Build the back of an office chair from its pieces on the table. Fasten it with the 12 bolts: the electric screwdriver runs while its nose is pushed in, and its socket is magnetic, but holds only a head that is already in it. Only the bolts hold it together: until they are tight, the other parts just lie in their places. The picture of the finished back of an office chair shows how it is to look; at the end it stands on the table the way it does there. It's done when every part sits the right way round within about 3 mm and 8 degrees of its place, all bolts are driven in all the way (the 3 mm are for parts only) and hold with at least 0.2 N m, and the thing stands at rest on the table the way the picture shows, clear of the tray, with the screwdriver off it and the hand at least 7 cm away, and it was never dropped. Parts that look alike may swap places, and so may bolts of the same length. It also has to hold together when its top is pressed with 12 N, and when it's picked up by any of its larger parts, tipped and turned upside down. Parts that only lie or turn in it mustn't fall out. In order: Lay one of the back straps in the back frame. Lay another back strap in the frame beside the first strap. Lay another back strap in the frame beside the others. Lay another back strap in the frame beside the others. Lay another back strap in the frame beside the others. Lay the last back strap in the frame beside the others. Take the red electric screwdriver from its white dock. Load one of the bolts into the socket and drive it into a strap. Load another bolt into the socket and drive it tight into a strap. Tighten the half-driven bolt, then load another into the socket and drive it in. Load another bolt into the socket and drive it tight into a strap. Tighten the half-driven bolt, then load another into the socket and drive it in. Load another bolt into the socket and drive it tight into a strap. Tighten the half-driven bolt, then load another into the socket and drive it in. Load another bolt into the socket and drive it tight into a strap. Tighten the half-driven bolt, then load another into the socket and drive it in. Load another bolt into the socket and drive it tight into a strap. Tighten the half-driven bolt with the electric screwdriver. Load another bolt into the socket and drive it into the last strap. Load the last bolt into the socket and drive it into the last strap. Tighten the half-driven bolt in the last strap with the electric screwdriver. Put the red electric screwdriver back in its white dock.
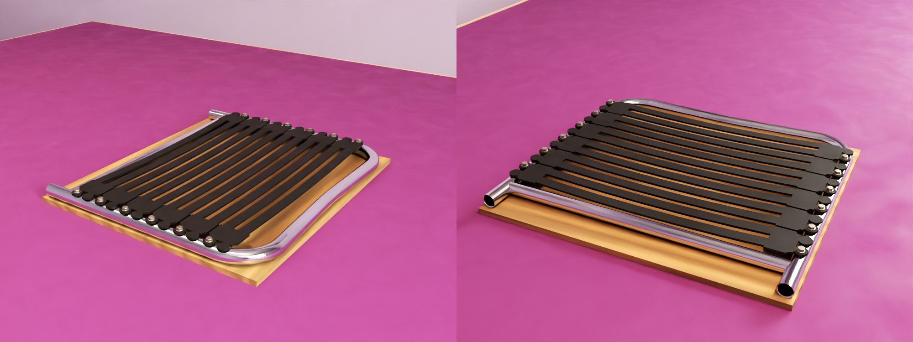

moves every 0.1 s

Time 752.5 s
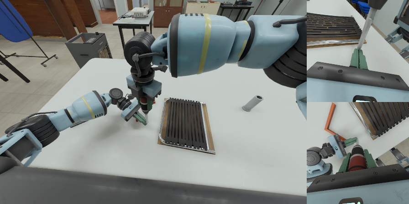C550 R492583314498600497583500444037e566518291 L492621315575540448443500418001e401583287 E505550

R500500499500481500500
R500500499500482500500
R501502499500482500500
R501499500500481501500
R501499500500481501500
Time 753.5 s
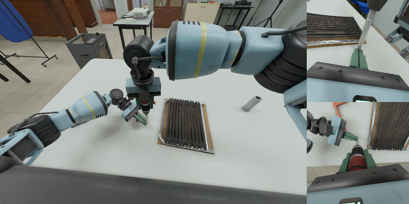C550 R493585314501600496600500509037e566523293 L492623315575540448443500418002e402584287 E505550

R500498500500514500500
R500498500500518500500
R499499500500519500500
R499499500500519500500
R499498500500519500500
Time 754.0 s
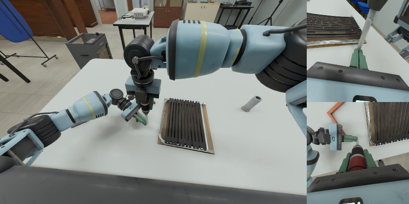C550 R492585314499600496598500478037e566521292 L492623315575540448443500418002e402584287 E505550

R500498499500519500500
R500498499500519501500e501494498
R500499500500519500500
R499498500500519500500
R499497501500518500500
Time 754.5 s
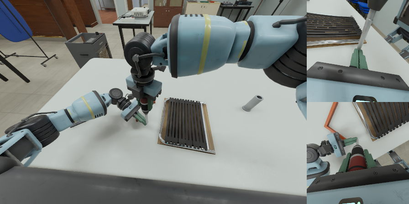C550 R492583314498600497584500445037e566517291 L492621315575540448443500418001e401583287 E505550

R499499500500518500500
R500499500500519500500
R500499500500519500500
R500499500500519500500
R500498500500516500500
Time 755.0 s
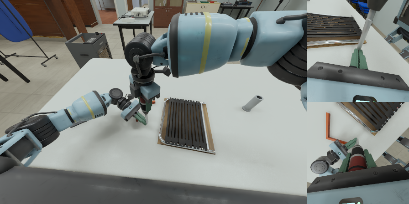C550 R492583314497600498559500420037e566516290 L492621315575540448443500418001e401583287 E505550

hold
hold
R500499500
hold
hold
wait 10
